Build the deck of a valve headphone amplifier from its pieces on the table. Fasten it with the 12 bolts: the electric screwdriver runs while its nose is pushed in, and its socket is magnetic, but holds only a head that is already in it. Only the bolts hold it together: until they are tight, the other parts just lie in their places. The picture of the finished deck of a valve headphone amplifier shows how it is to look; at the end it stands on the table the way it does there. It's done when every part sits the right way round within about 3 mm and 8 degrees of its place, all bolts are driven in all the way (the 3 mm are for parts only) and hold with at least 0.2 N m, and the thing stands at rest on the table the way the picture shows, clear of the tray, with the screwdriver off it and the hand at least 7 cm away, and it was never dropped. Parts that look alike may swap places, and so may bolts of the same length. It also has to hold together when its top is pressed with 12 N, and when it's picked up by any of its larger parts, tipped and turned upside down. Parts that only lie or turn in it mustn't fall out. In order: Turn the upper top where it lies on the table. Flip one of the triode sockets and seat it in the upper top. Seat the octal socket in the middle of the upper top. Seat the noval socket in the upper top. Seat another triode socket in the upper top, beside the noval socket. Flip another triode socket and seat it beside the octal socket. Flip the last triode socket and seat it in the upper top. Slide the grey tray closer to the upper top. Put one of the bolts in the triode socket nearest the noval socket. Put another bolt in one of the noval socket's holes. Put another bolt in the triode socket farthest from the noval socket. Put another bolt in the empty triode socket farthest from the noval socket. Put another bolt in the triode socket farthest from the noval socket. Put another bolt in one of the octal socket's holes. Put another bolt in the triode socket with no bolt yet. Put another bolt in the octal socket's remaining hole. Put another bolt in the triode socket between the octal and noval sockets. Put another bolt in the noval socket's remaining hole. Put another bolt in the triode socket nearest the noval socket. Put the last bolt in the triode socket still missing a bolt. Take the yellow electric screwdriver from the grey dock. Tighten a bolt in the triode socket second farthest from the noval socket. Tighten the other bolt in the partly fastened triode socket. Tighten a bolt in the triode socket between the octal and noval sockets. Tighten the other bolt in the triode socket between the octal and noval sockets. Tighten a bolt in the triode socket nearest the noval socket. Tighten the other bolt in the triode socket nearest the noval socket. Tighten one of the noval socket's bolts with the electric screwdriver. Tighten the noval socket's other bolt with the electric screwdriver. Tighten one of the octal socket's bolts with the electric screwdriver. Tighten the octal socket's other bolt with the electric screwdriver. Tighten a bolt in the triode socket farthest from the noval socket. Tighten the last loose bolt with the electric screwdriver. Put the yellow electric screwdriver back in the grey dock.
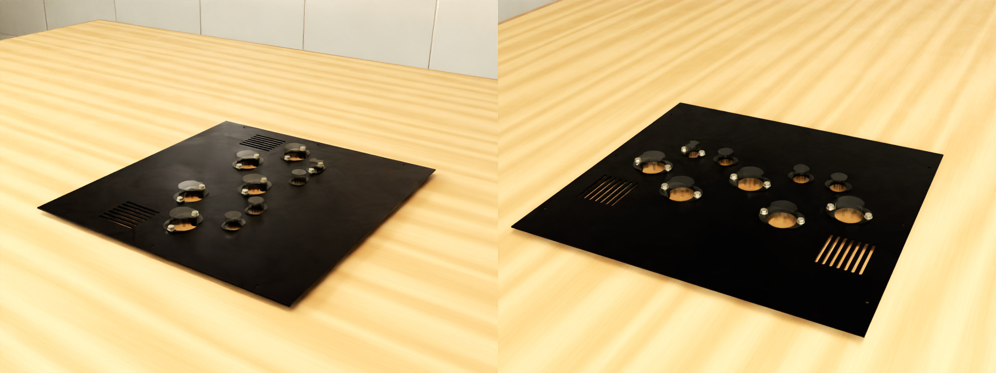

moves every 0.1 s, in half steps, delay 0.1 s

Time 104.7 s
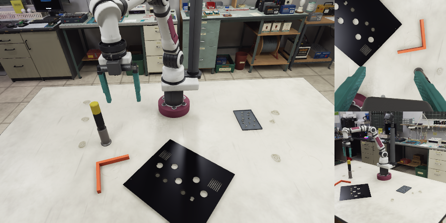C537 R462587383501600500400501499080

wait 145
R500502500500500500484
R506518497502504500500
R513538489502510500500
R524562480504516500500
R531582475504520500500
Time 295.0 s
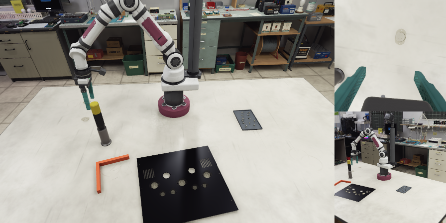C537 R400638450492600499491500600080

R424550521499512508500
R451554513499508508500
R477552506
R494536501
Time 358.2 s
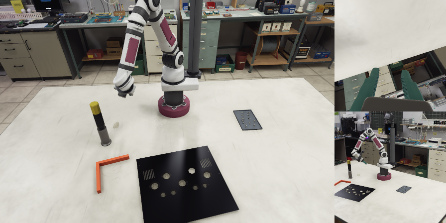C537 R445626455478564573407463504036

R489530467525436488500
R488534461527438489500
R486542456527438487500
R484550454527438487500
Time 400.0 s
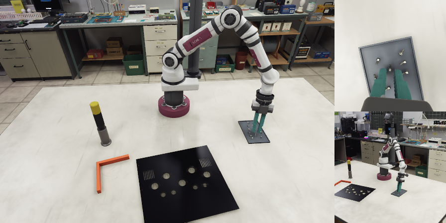C537 R594663421495597478403500526011

R498512498
R498508498
hold
hold
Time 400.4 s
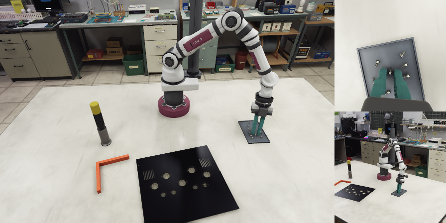C537 R594665420495597478403500525011

R500502500500500500488
hold
hold
hold
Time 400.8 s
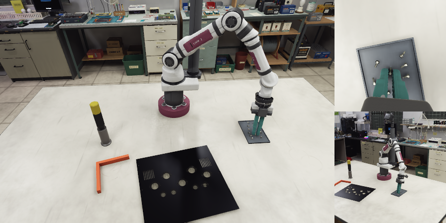C537 R594665420495597478403500525006

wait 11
R500492500
R498472498
R489458489499488508500
R470460473496468520500
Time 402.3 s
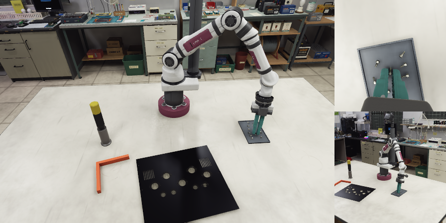C537 R594663420495597478403501525006

R454470459495450532500
R444476454496440538500
R440480454498438542500
R438484452500438544500
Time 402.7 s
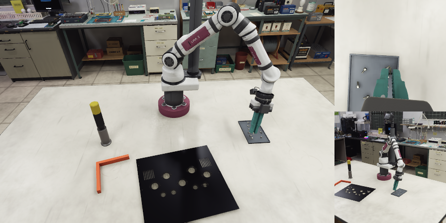C537 R586656413486595473402484495006

R440488452502440544500
R442488452506442547500
R444490452507444549500
R444490451509444551500
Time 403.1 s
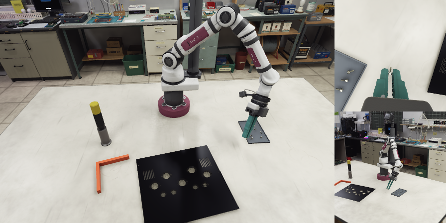C537 R573653403471590466422458455006

R444492451511446551500
R444494451515448552500
R445498449517450554500
R445502449519452554500
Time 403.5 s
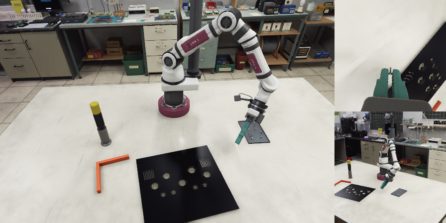C537 R562651393456580460462443427006

R444504451521454554500
R442506450525456557500
R441506448527460557500
R441506446529462557500
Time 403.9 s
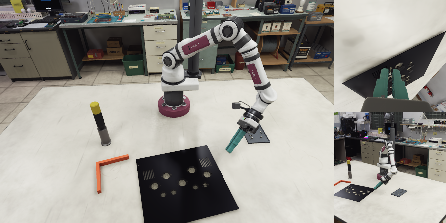C537 R551652383441568455509451414006

R445508449531464557500
R446512451533468557500
R454520457527474549500
R467530471519482534500
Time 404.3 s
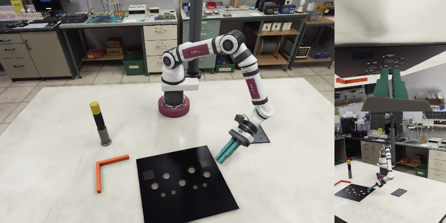C537 R539654372429552453545482412006

R482530482510490519500
R493518491505494509500
R498506498
hold
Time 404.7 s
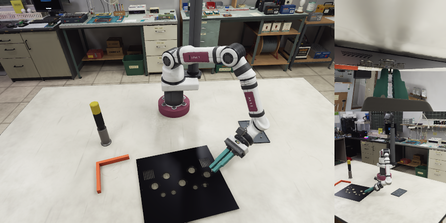C537 R535659368425544452553498415006

hold
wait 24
R500504500
R500510500500502498500
R498512502
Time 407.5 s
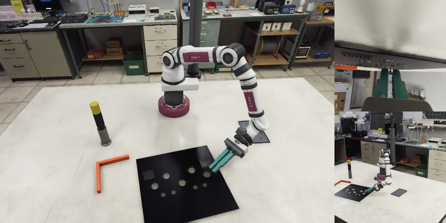C537 R535659368425545451554499416006

R498510502
R500508500
hold
R500502498
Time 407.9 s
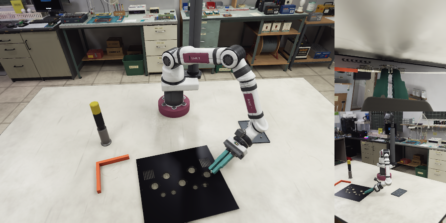C537 R534661368425545452553498415006

hold
R498502500
R500502502
hold
R502502502
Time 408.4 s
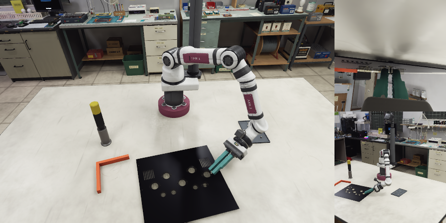C537 R534661368425545452553498415006

R500502500
hold
hold
hold
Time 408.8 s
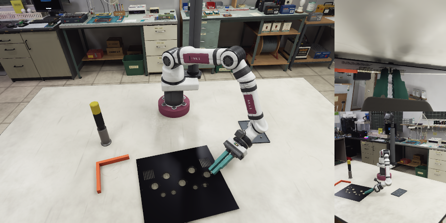C537 R534662368425545452553498415006

hold
hold
hold
R500500500500500500515
R500500500500500500505
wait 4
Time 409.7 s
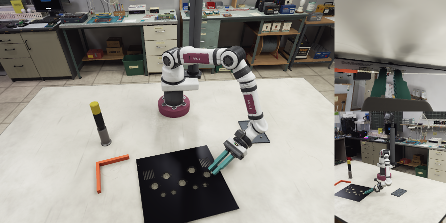C537 R534662368425545452553498415011

hold
hold
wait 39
R500490500
R500472500
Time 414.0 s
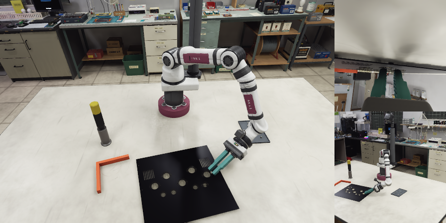C537 R534662368425545452553498415011

R513460513496504496507
R537462538491514485500
R558470562488526477500
R570478571489532471500
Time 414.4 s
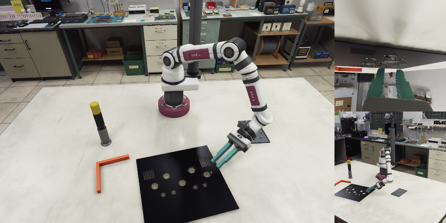C537 R539654373425549454548491413018

R575482575489536467500
R579488580489538465500
R581494582493542463500
R581498582497542464500
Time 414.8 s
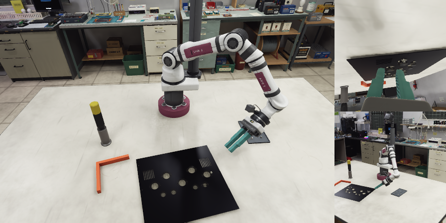C537 R554651389429562468522476405018

R579500582499544466500
R577500582503546468500
R579500580505546468500
R581504582509546471500
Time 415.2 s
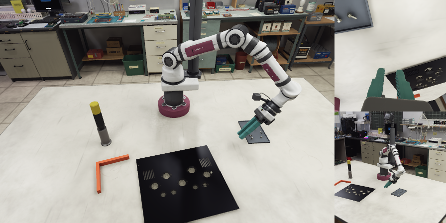C537 R570651405438577488487474404018

R580510584513546473500
R581514582516546475500
R579518580518546478500
R575526577520542482500
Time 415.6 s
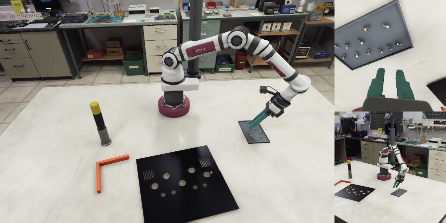C537 R587652421452587511454486412018

R562534564517534486500
R540540544513524491500
R518536524509514495500
hold
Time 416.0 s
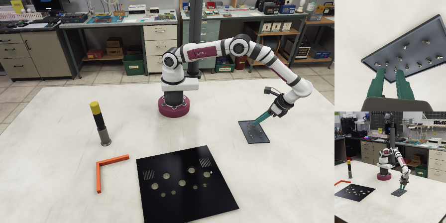C537 R597659433462588529436498423018

hold
R502500500500500498500
hold
hold
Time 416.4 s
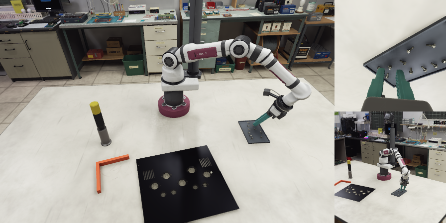C537 R597661433464588530435500424018

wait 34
R500502500500500500493
R498508502
R496512504500498500500
R493514505
R496514504
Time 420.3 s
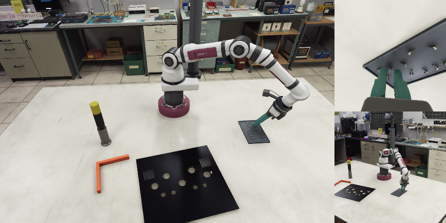C537 R597662434464588530436500423011

R496512504
R498510502
hold
hold
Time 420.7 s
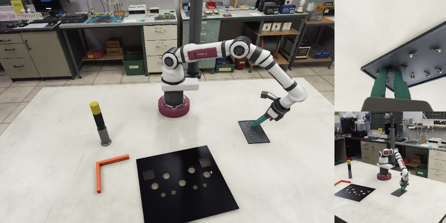C537 R596665434464588530436500423011

hold
R500502500500500500489
hold
hold
hold
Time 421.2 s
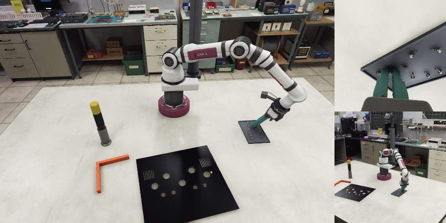C537 R596665434464588530436500423006

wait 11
R500496500
R498480498
R493464491496506502500
R473460469485520511500
R453464445472536519500
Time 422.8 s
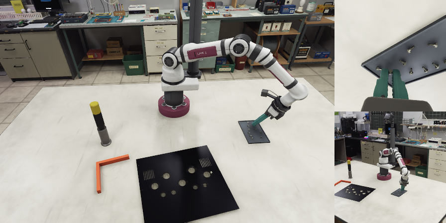C537 R596661434464589530435499424006

R440470432463546525500
R435476427459548526500
R433480427459548526500
R435484425458550524500
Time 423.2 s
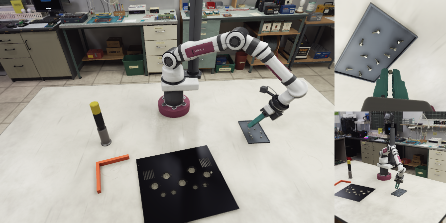C537 R585655422459589521418474449006

R435486425456550524500
R435488425454550522500
R435492427452548520500
R437496428452548518500
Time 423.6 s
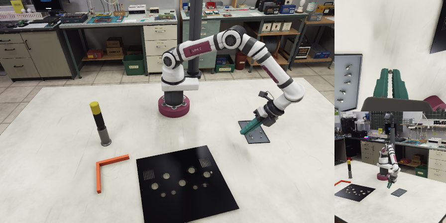C537 R572652407451586511413451491006

R435496425452548518500
R435498423450548517500
R433500423450546515500
R433502421449546513500
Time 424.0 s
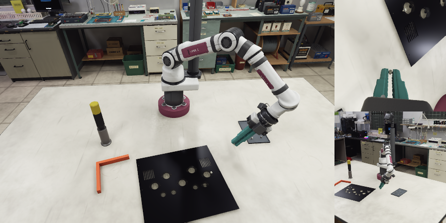C537 R559651392443582502424446537006

R433504421447544513500
R433508421447544511500
R433512419445542509500
R436516418445542509500
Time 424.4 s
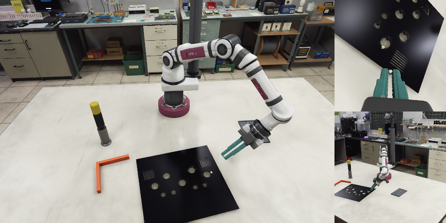C537 R545652376435576494447461575006

R439518424445538507500
R446522433451532505500
R462528452464522503500
R479530472478512502500
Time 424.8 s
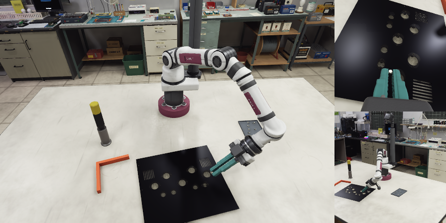C537 R533656361429569487473490596006

R491520487
R498508496
hold
hold
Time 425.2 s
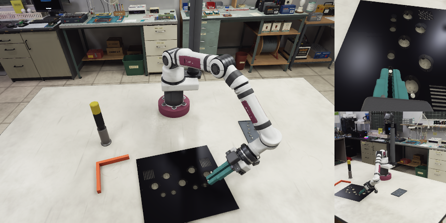C537 R530660357427567484478499598006

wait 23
R500506500
R500512500
R500512500
R502510500
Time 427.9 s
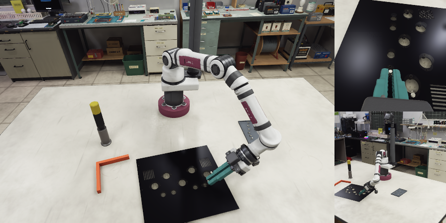C537 R530661357427567484478499598006

R502506500
R500504498
hold
R498502500
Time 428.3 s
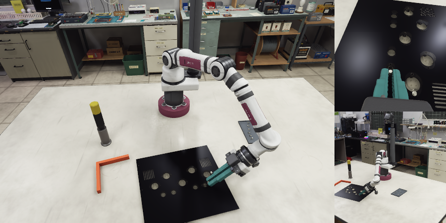C537 R530663357427567484478499597006

hold
R500502502
hold
hold
hold
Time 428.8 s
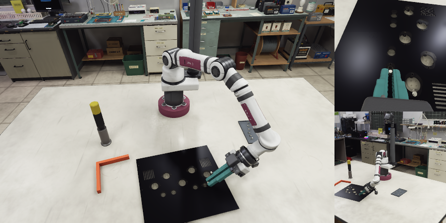C537 R530663357427567484478499597006

hold
R500500498
hold
hold
hold
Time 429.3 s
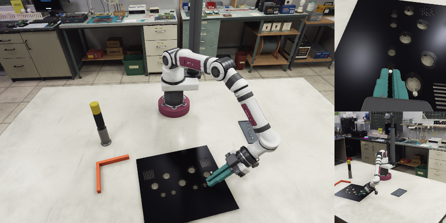C537 R530663357427567484478499597006

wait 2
R500500502
hold
R500500502
R500502502
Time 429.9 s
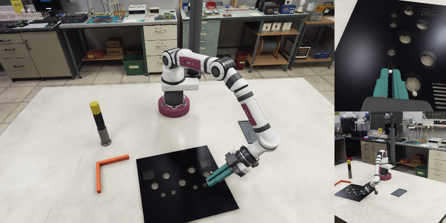C537 R530663357427567484478499597006

R502502500
R502502498
R500500496
hold
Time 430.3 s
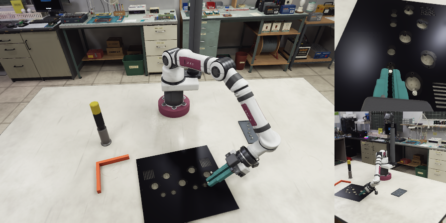C537 R530663357427567484478499597006

hold
R500500502
hold
hold
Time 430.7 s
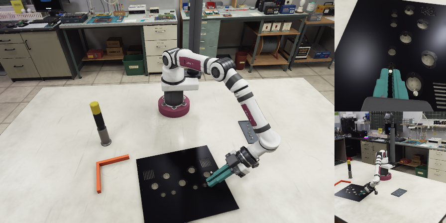C537 R530663357427567484478499597006

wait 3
R500500500500500500514
R500500500500500500505
hold
hold
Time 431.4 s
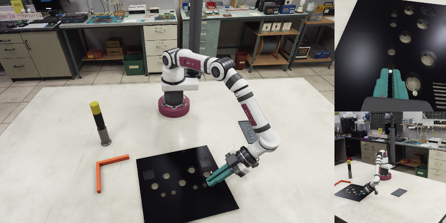C537 R530663357427567484478499597007

hold
hold
hold
hold
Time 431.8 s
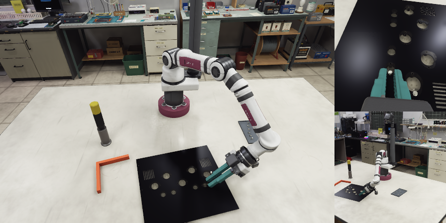C537 R530663357427567484478499597011

hold
hold
hold
hold
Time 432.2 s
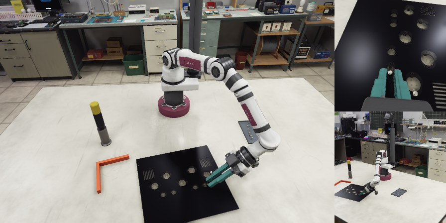C537 R530663357427567484478499597011

hold
hold
hold
hold
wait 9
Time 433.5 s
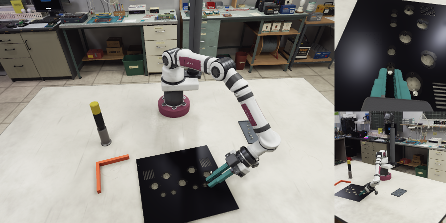C537 R530663357427567484478499597011

hold
hold
hold
hold
hold
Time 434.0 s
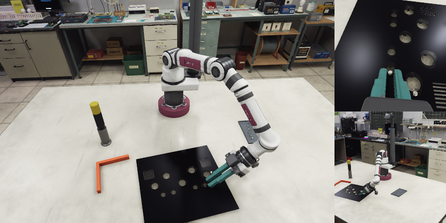C537 R530663357427567484478499597011

hold
hold
hold
hold
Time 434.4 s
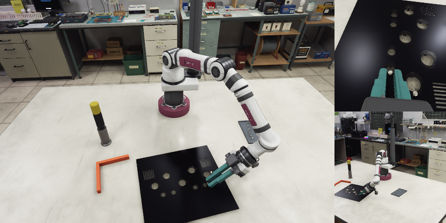C537 R530663357427567484478499597011

hold
R500492500
R500474500
R511458509507500495507
R537458532524498480500
